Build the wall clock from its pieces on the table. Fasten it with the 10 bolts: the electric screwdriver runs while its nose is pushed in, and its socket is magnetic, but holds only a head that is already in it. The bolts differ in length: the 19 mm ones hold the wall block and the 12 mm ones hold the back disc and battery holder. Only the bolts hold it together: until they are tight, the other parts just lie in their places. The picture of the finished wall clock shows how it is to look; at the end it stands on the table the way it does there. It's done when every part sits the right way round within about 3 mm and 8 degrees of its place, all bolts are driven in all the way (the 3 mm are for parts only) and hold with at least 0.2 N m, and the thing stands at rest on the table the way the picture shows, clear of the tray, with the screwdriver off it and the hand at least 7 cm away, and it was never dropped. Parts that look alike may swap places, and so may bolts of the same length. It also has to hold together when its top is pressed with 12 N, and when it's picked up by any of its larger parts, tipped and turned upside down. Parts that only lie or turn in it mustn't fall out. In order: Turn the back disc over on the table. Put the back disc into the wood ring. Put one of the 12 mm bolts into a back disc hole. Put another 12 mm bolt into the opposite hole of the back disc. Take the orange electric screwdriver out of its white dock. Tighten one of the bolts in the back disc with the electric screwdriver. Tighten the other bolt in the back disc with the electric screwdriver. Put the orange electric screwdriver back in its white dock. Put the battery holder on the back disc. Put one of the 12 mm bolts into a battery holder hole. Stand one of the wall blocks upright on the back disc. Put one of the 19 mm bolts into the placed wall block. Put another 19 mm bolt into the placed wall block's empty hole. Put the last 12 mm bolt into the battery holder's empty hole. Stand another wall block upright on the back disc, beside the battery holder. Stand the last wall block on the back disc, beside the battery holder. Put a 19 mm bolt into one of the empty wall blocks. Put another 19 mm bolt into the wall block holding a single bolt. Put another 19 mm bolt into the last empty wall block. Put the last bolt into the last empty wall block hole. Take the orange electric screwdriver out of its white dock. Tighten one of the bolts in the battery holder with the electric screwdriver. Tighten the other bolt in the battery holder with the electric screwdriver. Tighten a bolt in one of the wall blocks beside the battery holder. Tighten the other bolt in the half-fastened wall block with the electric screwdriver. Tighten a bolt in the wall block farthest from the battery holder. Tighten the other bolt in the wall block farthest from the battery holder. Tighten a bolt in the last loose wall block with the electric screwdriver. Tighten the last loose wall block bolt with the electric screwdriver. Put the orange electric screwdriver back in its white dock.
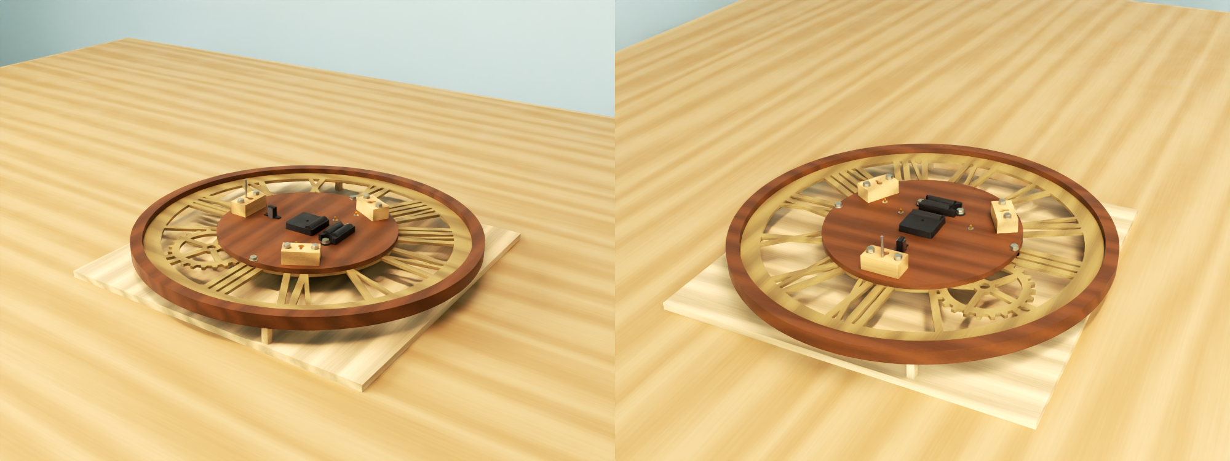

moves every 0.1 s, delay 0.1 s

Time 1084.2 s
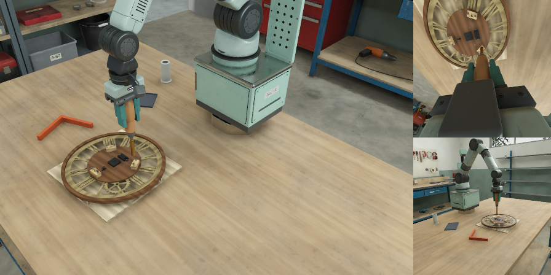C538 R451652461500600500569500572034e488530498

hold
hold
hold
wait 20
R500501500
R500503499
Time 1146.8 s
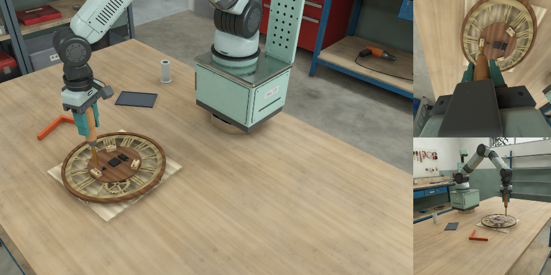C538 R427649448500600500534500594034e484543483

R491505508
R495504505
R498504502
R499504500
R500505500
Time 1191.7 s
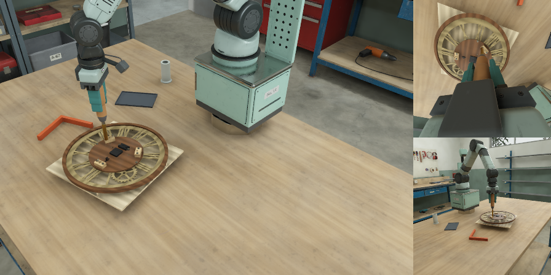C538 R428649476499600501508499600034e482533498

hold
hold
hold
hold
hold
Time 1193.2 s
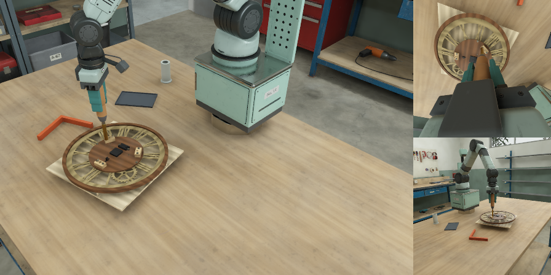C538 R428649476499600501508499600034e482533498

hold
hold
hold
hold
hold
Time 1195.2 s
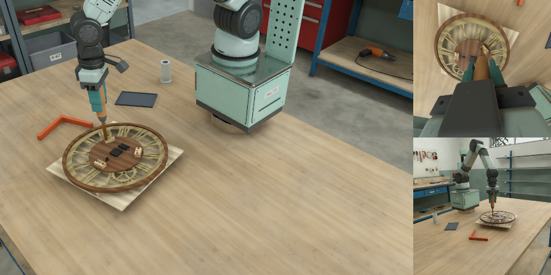C538 R428649476499600501508499600034e482533498

hold
hold
hold
hold
hold
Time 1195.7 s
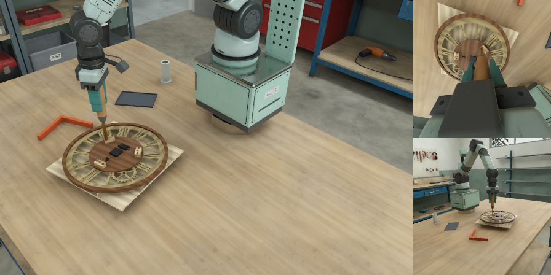C538 R428649476499600501508499600034e482533498

hold
hold
hold
hold
hold
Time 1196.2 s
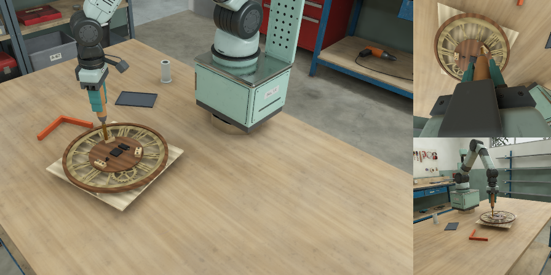C538 R428649476499600501508499600034e482533498

hold
hold
hold
hold
hold
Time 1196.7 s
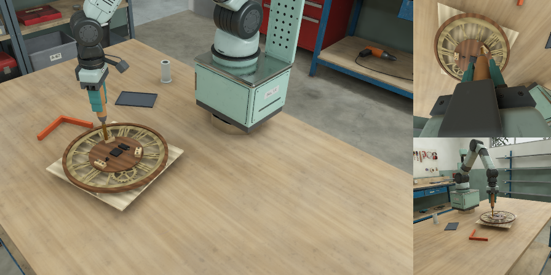C538 R428649476499600501508499600034e482533498

hold
hold
hold
hold
hold
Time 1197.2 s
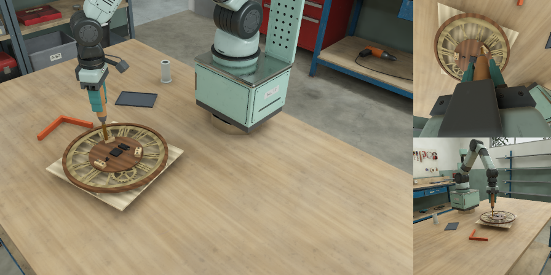C538 R428649476499600501508499600034e482533498

hold
hold
hold
hold
hold
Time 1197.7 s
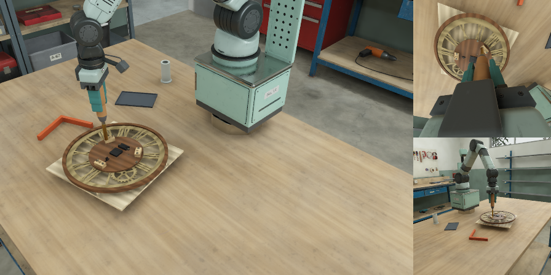C538 R428649476499600501508499600034e482533498

hold
hold
hold
hold
hold
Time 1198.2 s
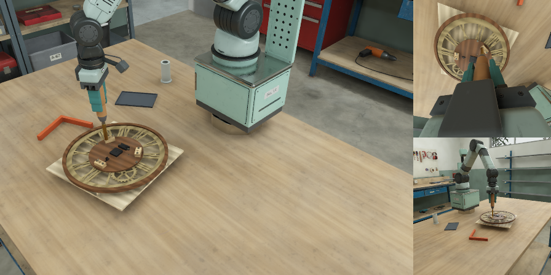C538 R428649476499600501508499600034e482533498

hold
hold
hold
hold
hold
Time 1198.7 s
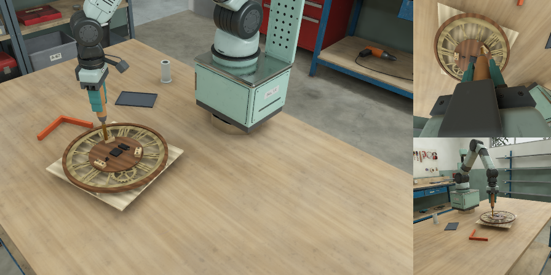C538 R428649476499600501508499600034e482533498

hold
hold
hold
hold
hold
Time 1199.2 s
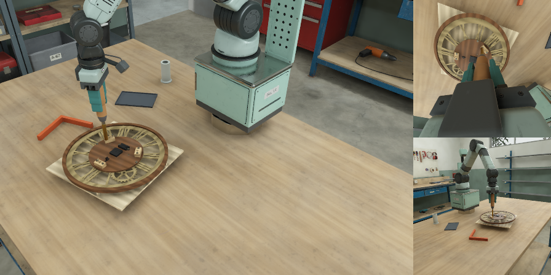C538 R428649476499600501508499600034e482533498

hold
hold
hold
hold
R500498500
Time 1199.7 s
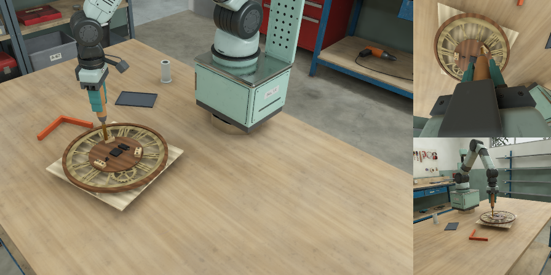C538 R428649476499600501508499600034e482533498

R500499500
R501501500
R501503500
R500505500
R500505499
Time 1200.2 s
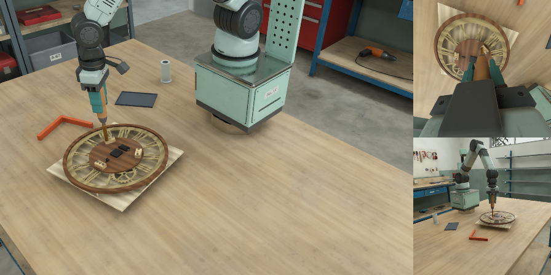C538 R428650476498600501508499600034e482533498

R500505499
R501505499
R501504500
R501503500
R500502500
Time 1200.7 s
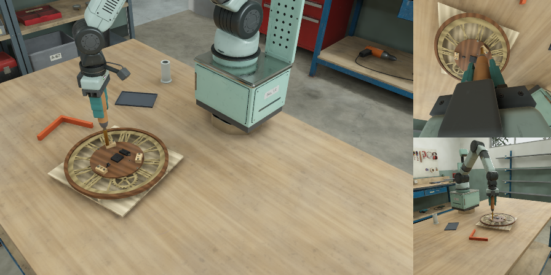C538 R428654476498600501507499600034e480535497

R500501499
R500500499
hold
R500500500
R500500499
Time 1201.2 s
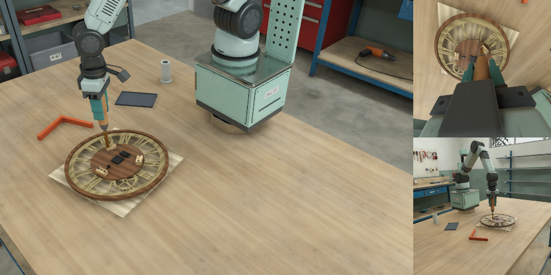C538 R428656476499600501508499600034e479536497

R500500499
R501500500
R501500500
hold
hold
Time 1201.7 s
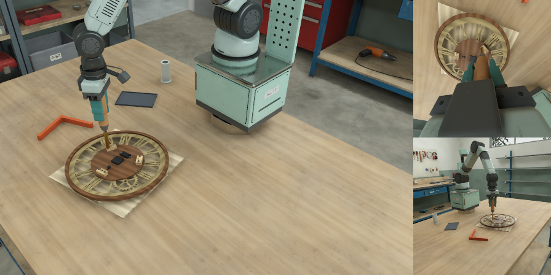C538 R428657476499600501508499600034e478537496

hold
hold
hold
hold
hold
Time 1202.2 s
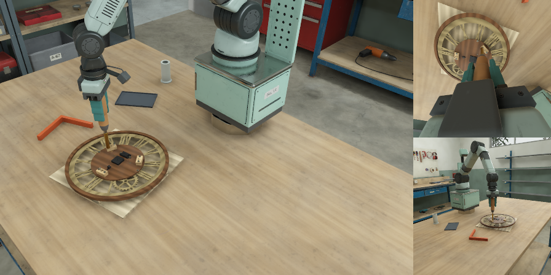C538 R428657476499600501508499600034e478537496

hold
hold
hold
hold
R500499500
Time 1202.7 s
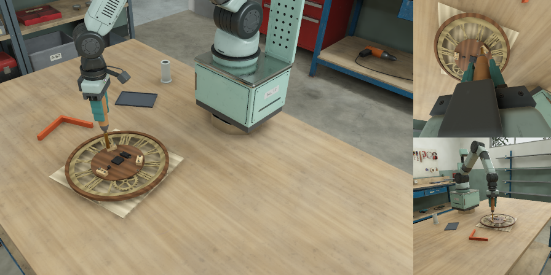C538 R428657476499600501508499600034e478537496

R500500500
hold
hold
hold
hold
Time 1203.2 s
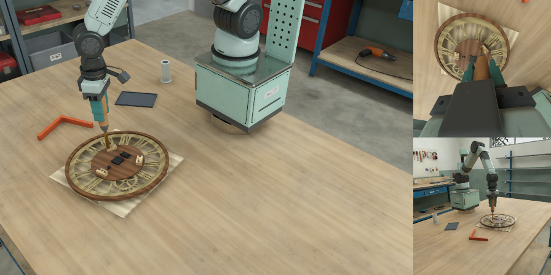C538 R428657476499600501508499600034e478537496

hold
hold
hold
hold
hold
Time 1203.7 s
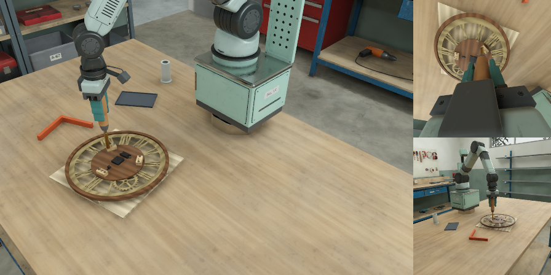C538 R428657476499600501508499600034e478537496

hold
hold
hold
hold
R500500500
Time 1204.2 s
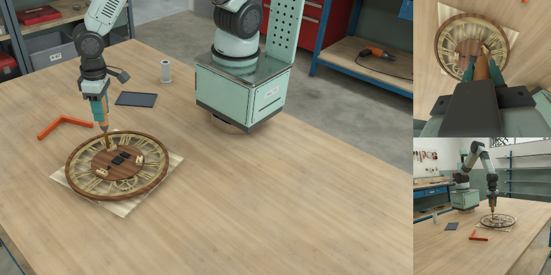C538 R428657476499600501508499600034e478537496

hold
hold
hold
hold
hold
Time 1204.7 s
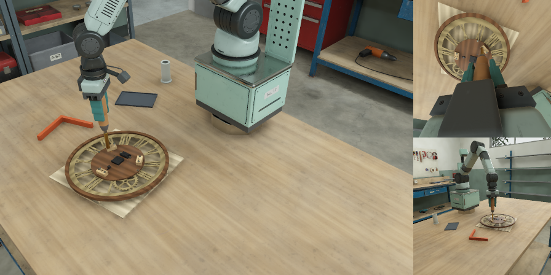C538 R428657476499600500508500600034e478537497

hold
hold
hold
hold
hold
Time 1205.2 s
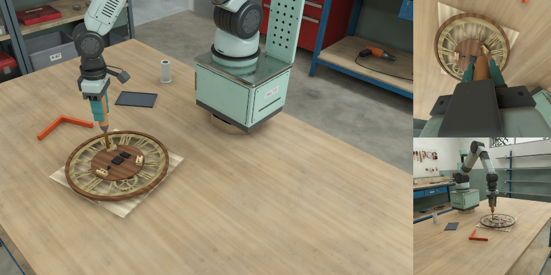C538 R428657476499600500508500600034e478537497

hold
hold
hold
hold
hold
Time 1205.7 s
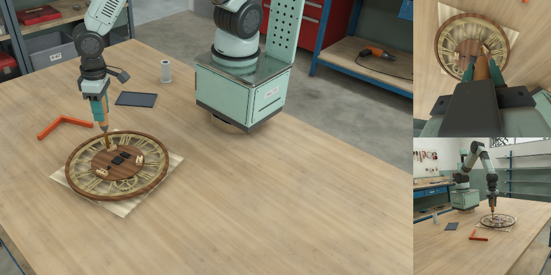C538 R428657476499600500508500600034e478537497

hold
hold
hold
hold
hold
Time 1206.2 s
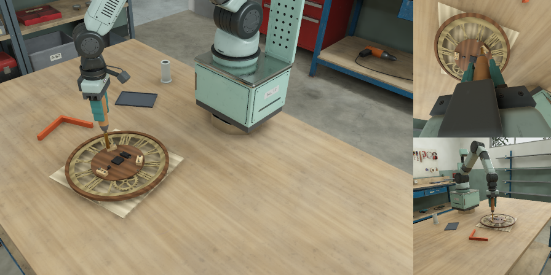C538 R428657476499600500508500600034e478537497

hold
hold
hold
hold
hold
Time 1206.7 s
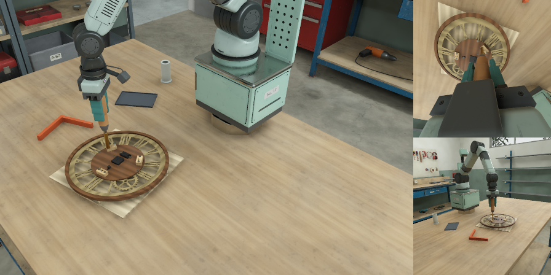C538 R428657476499600500508500600034e478537497

hold
hold
hold
hold
hold
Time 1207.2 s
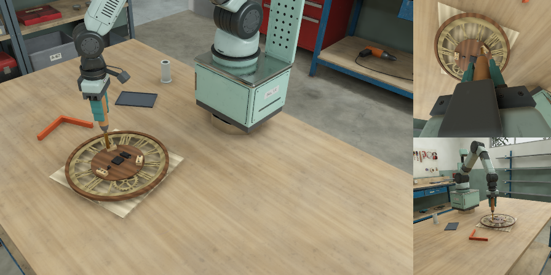C538 R428657476499600500508500600034e478537497

hold
hold
hold
hold
hold
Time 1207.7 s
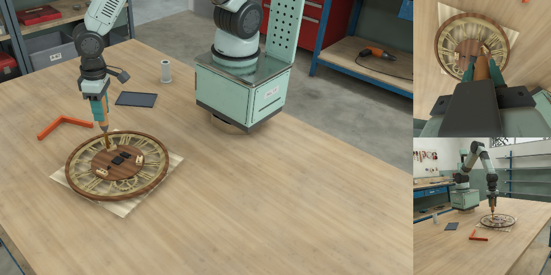C538 R428657476499600500508500600034e478537497

hold
hold
hold
hold
hold
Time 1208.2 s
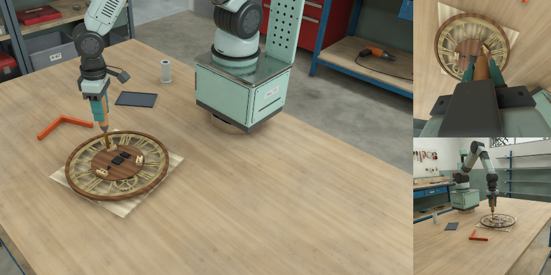C538 R428657476499600500508500600034e478537497

hold
hold
hold
hold
hold
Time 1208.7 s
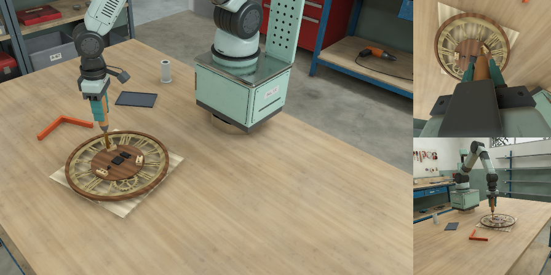C538 R428657476499600500508500600034e478537497

hold
hold
hold
R500500500500499500500
hold
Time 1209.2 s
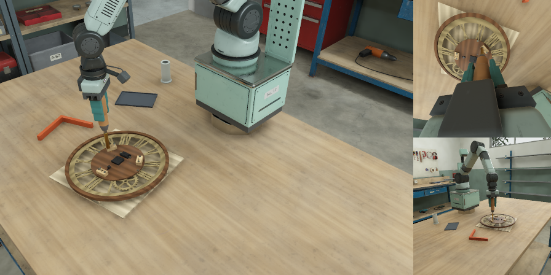C538 R428657476499600500508500600034e478537497

R500500500500498500500
hold
R500500500500499500500
R500500500500499500500
hold
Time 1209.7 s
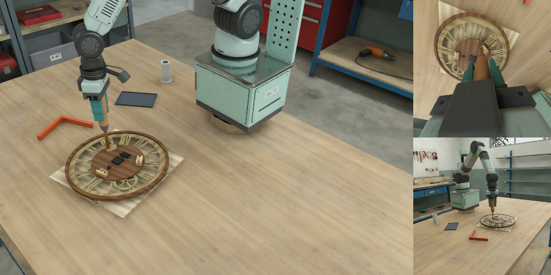C538 R428657476500600500505500600034e478537497

hold
hold
hold
hold
hold
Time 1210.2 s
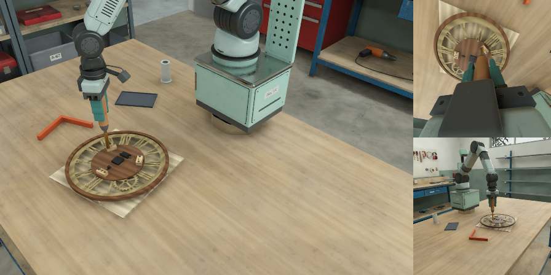C538 R428657476500600500504500600034e478537497

hold
hold
hold
hold
hold
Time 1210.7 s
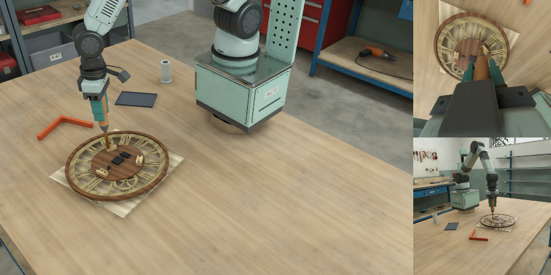C538 R428657476500600500504500600034e478537497

hold
hold
hold
hold
hold
